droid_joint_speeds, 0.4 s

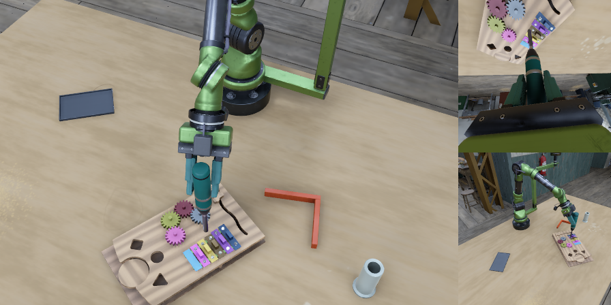R joints 15 9 31 112 -16 30 -4, 461 122 208, 54 17 -82, -30 95 0, 37. Camera 936 397 993, -57 -26 -78, -42 91 0

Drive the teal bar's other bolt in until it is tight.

[0.02, 0.00, 0.00, 0.00, 0.03, -0.01, -0.03, 1.00]
